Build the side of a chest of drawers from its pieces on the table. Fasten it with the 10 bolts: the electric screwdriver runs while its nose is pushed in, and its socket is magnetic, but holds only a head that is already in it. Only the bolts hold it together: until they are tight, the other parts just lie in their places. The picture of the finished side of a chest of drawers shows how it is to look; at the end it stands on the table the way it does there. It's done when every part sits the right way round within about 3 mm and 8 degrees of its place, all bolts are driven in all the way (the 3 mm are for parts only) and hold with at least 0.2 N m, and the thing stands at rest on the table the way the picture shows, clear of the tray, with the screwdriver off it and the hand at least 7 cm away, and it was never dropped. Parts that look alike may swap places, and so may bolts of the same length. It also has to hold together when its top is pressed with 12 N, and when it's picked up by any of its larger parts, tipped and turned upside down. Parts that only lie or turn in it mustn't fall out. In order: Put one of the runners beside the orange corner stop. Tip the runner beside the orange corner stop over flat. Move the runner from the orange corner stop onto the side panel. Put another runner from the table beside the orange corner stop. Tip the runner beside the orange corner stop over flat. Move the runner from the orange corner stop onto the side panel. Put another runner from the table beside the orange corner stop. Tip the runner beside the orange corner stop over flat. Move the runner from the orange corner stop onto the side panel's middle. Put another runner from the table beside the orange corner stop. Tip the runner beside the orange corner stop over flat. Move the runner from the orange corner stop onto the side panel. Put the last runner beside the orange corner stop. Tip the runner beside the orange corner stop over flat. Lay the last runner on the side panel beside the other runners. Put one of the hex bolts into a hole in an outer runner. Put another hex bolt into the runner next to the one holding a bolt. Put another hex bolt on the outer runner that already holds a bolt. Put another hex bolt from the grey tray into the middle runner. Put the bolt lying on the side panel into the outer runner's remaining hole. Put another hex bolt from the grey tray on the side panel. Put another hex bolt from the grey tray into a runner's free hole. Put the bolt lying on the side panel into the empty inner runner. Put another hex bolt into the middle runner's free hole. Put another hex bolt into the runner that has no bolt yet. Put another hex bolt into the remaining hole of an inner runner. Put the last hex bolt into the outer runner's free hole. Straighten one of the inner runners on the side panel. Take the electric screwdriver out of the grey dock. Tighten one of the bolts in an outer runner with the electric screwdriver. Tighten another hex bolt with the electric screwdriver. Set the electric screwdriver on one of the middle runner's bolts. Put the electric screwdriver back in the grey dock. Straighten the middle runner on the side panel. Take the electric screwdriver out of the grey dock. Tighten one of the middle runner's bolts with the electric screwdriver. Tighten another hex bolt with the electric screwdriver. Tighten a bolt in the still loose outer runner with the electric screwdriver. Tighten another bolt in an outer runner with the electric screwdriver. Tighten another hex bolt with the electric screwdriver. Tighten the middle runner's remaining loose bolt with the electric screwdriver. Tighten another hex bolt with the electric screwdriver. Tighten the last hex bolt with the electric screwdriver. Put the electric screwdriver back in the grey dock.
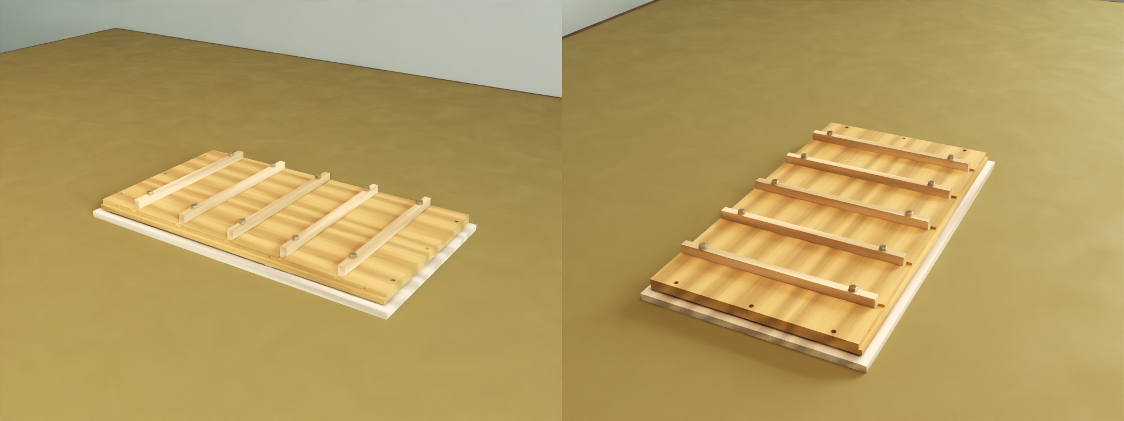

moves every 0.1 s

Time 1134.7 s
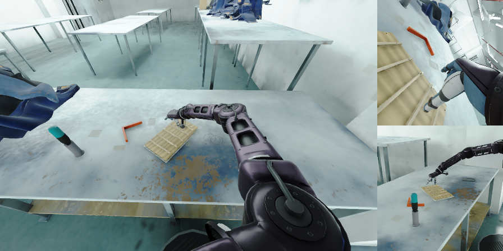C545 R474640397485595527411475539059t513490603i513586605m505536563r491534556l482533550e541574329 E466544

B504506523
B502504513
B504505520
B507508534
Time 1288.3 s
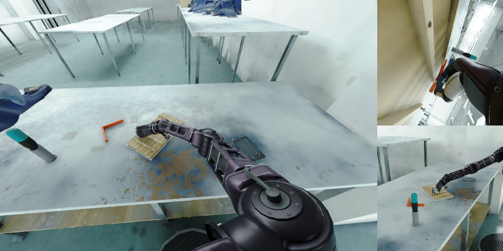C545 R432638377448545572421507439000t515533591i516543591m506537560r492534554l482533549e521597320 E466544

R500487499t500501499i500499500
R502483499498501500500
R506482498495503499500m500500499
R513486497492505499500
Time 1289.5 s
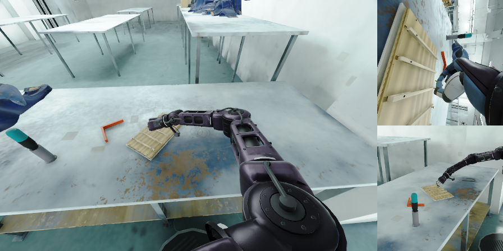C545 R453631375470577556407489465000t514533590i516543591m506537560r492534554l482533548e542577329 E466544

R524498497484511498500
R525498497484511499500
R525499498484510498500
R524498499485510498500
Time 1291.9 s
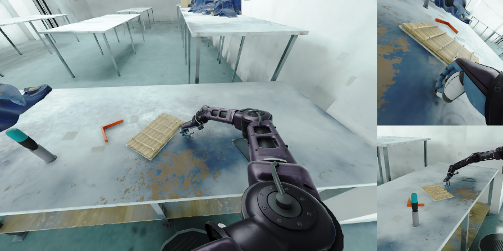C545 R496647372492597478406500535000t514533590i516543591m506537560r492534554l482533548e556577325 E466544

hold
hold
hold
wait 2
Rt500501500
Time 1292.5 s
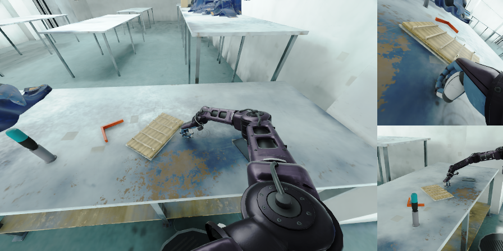C545 R496647372492597479406500535000t514533590i516543592m506537560r492534554l482533548e556578325 E466544

Rt500499500i500501500
Rt500497500i500503500
Rt500495500i499505500
Rt500495500i499509500m500500501r500500501l500500501
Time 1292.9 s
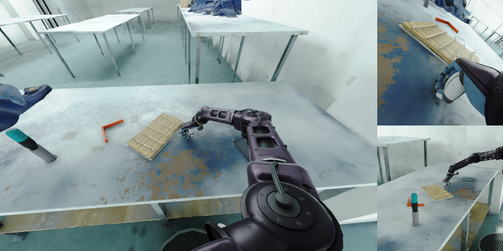C545 R496647372492597479406500535000t514531590i516545591m506537560r492534554l482533548e556578325 E466544

Ri499507500m500500502
Rr500499501l500500502
hold
Rm499500501
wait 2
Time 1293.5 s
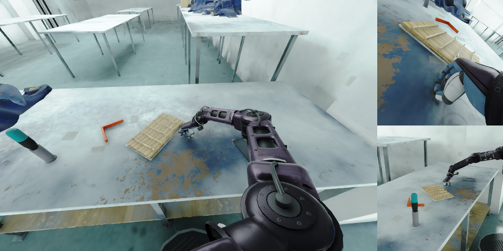C545 R496647372492597479406500535005t514527590i515553592m505537562r492534555l482533550e556578325 E466544

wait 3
R500497499
R501494500t500502500i500498500
R503492503t501503499i501497499
R505491506t501509496i501492496m500500498r500501498l500500498
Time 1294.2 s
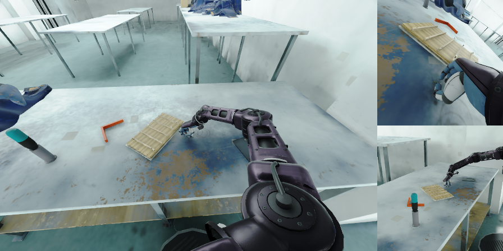C545 R496646372492597479406500535004t514528590i515552592m505537562r492534555l482533550e556577325 E466544

R506491508t502514493i503487493m500500497r500500497
R507492510l501500498
R504495507t499494503i499506504m500500502r500500502l500500501
Rm500500502r500500502
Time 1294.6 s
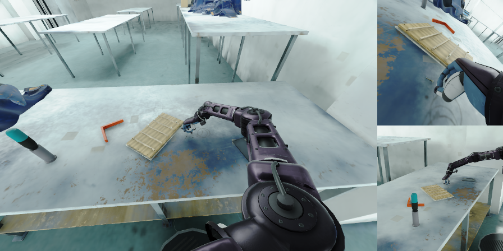C545 R499643376492597479406500535000t515535588i516544588m505537559r492534552l482533548e555576326 E466544

hold
Rm500500501r499500501l500500501
hold
Rr500500501
R500499499
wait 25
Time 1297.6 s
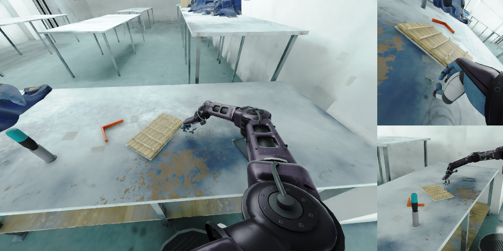C545 R499643377492597479406500535002t514529590i515551592m505537562r492534555l482533550e555576326 E466544

R499501497
R497503494500501500500
R495505491
R494506489
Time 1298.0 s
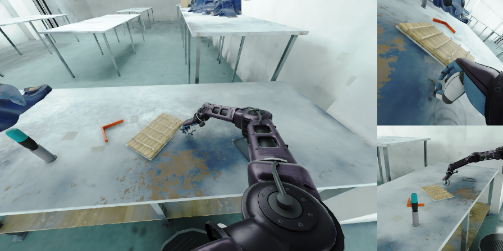C545 R498644375492597479406500535002t514529590i515551592m505537562r492534555l482533550e556576326 E466544

R494506490
R496506492500501500500
R497506496
R498505498
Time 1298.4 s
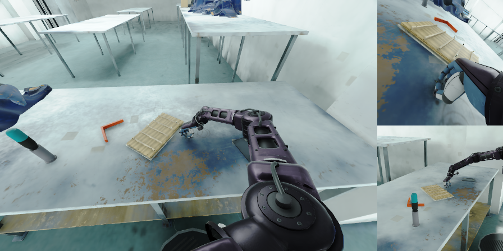C545 R496647372492597479407500536002t514529590i515551592m505537562r492534555l482533550e556577325 E466544

R499503499
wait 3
Rt500499501
hold
hold
Rt500500501i499499500
Rt500504500i500495500
R500501499
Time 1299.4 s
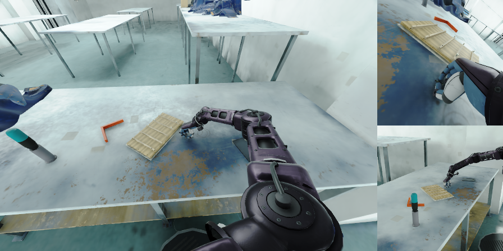C545 R496648372492597479407500536001t514530590i515549592m505537562r492534555l482533550e556578325 E466544

Rt500504500i501495500
Ri501495500
R499500499t500503501
Rt500499500i500499500
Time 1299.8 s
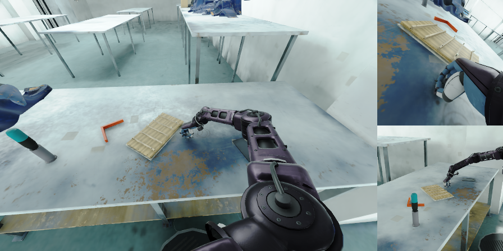C545 R496648372492597479407500536000t515533591i516544592m505537562r492534555l482533550e556578325 E466544

Rt500500499i500499499m500500499r500500498l500500498
Rt500501498i500499498m500500497
Rt500503499i500497499r500500497
Rm500500497l500500498
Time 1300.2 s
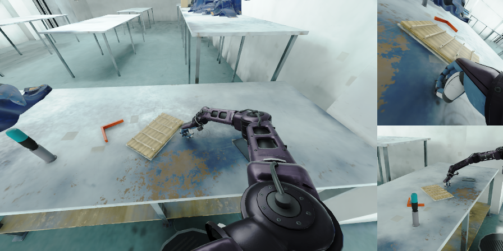C545 R496648372492597479407500536000t514533590i516544591m505537559r492534553l482533548e556578325 E466544

R500500499
Rr500501499
R500499499
R500496499t500502499i500498499
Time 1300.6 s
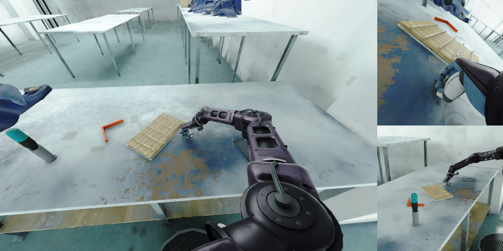C545 R496647372492597479407500536000t514533590i516544592m505537558r492535552l482533547e556578325 E466544

R500491499
R499486499
R500481499
R500477499i500499499m500500501
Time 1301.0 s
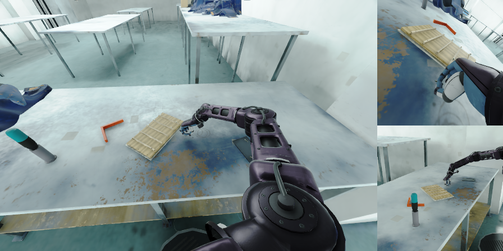C545 R496641372492597479407500536000t514533590i516544592m505537558r492535552l482533547e558575325 E466544

R500476500
R499477499
R499479498
R499481498r500500501
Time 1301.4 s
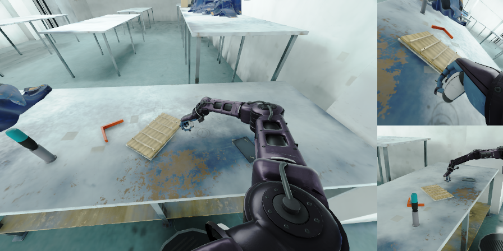C545 R496632372492597479407500536000t514533590i516544592m505537559r492535552l482533547e561570325 E466544

R499487498
Rl501500501
hold
hold
R500499499
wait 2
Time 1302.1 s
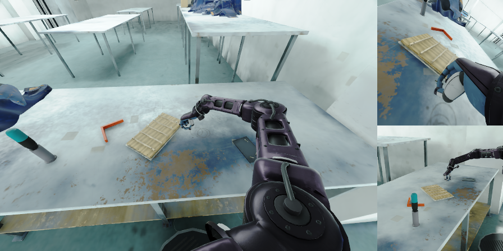C545 R496630372492597479407500536000t514533590i516544592m505537559r492535553l483533548e562568325 E466544

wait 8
Rt501501499
hold
hold
hold
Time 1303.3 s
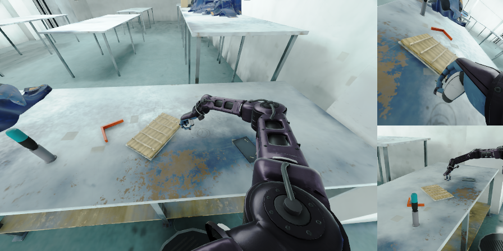C545 R496630372492597479407500536000t515533590i516544592m505537559r492535553l483533548e562568325 E466544

Rt500502500
hold
hold
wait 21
R499499499501500500500t500501499
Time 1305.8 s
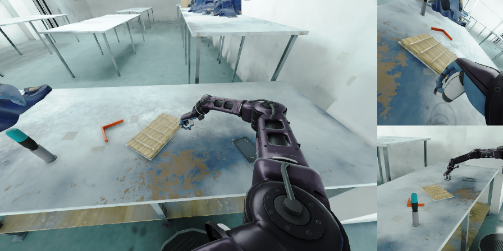C545 R496630372492597479407500536000t515533590i516544592m505537559r492535553l483533548e562568325 E466544

R495499499503498500500
R490499499506496501500m500500501
R484499498509494501500
R480499498512492501500i500499500
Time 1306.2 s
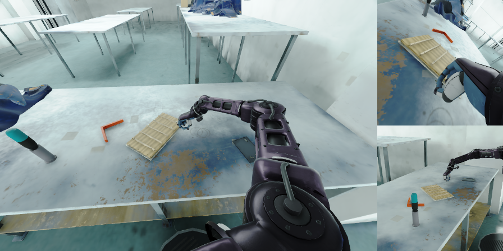C545 R493630372492598484406498533000t515533590i516544592m505537559r492535553l483533548e561569325 E466544

R477498499514491502500r500499501
R475497500515490502500m500500501l500500501
R475497500515490501500
R474498500516490501500
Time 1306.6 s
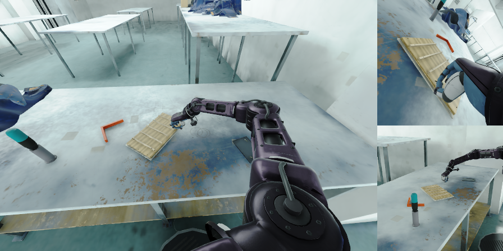C545 R483629373491599505402490516000t515533590i516544592m505536560r492534553l482533548e557569327 E466544

R474499500516490502500
R474499500516489502500
R475500501516489502500
R476501501516490502500
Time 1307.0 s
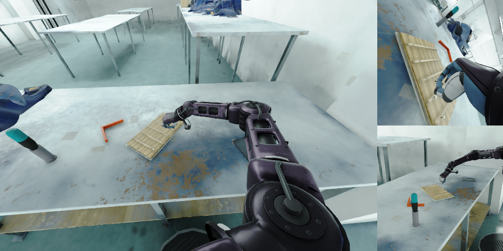C545 R473629374487596524401486500000t515533590i516544592m505536560r492534554l482533548e552571328 E466544

R476501501516490502500
R476500501515490502500
R476499501516490501500
R475498500516490501500
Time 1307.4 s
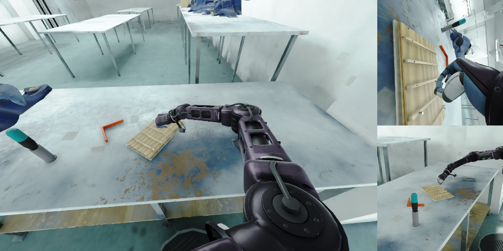C545 R462629376478587544403486480000t515533590i516544592m505536560r492534554l482533548e547574329 E466544

R475498499516490502500
R475499500516490502500
R476500500515490502500
R475499500515490502500t500501500i500499499
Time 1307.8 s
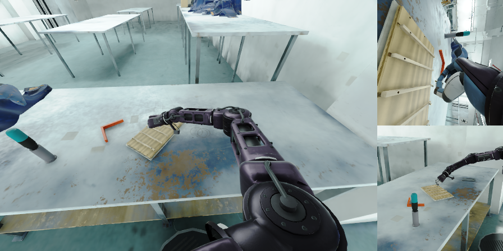C545 R451629377469575558407490463000t515533590i516544592m505536560r492534554l482533548e540578329 E466544

R475499499516490502500
R476498499516490501500
R476499499516490501500t500500499
R477500499515490502500t500500499
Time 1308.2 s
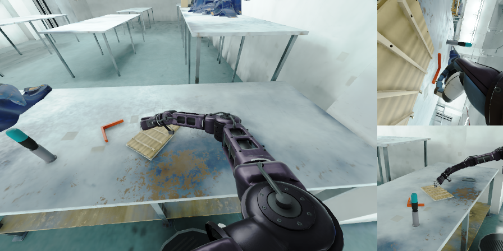C545 R440628377458560568414498449000t515533590i516544592m505536560r492534554l482533548e533584327 E466544

R479501500514491502500
R482503501512492501500
R487505501509494501500t500500501
R492506500506497501500
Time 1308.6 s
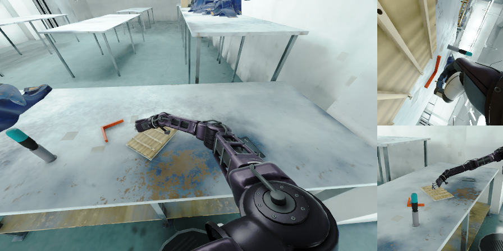C545 R433629378449548571420505440000t515533590i516544592m505536560r492534554l482533548e525591324 E466544

R496504499
R498501499502499500500t500501500
hold
hold
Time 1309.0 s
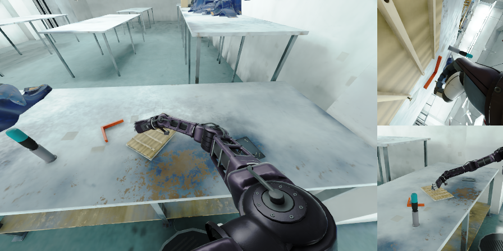C545 R431630378447544572422507438000t515533591i516544592m505536560r492534554l482533548e524593323 E466544

hold
hold
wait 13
Ri500499500
hold
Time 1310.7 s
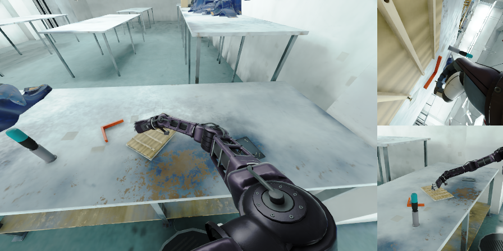C545 R431630378447544572422507438000t515533591i516544592m505536560r492534554l482533548e524593323 E466544

hold
hold
hold
Rt500501499
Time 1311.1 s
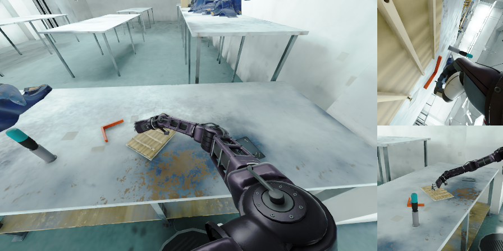C545 R431630378447544572422507438000t515533591i516544592m505536560r492534554l482533548e524593323 E466544

hold
hold
hold
hold
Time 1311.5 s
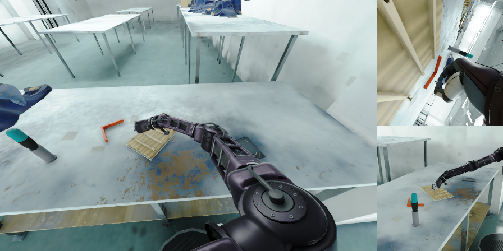C545 R431630378447544572422507438000t514533590i516544592m505536560r492534554l482533548e524593323 E466544

hold
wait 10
R500501498499500500500
R500505497
R499508497498500500500
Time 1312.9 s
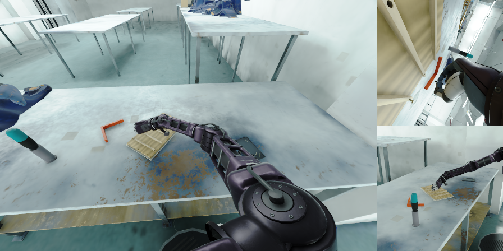C545 R432632377447545572422506438000t514533590i516544592m505536560r492534554l482533548e523593323 E466544

R499510497497500501500
R500511497
R501510497498500501500
R500508497
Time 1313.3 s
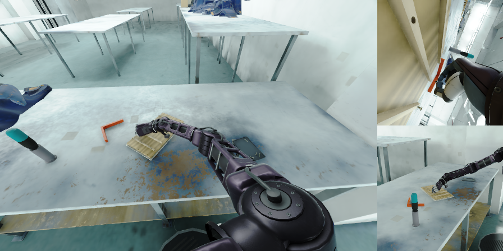C545 R432636377446547570422503438000t514533590i516544592m505536560r492534554l482533548e522596321 E466544

R499506498
R499504499
R500501499
hold
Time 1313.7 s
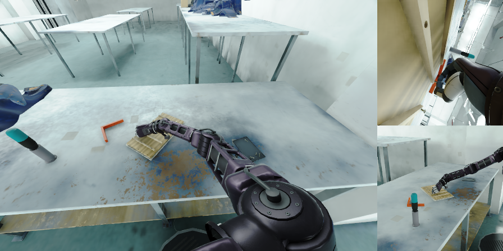C545 R431638377446547570422503438000t514533590i516544592m505536560r492534554l482533548e520597320 E466544

hold
hold
Ri500498499
hold
hold
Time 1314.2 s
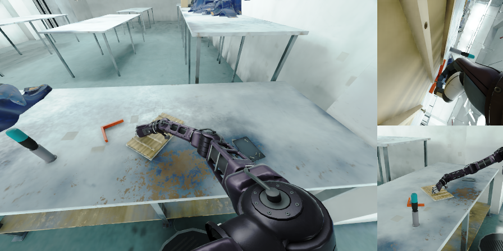C545 R431638377446547570422503438000t514533590i516544592m505536560r492534554l482533548e521597320 E466544

hold
hold
hold
hold
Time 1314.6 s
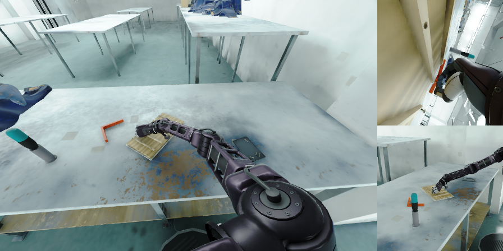C545 R431638377446547570422503438000t514533590i516544592m505536560r492534554l482533548e521597320 E466544

hold
hold
R500500499
R500501499
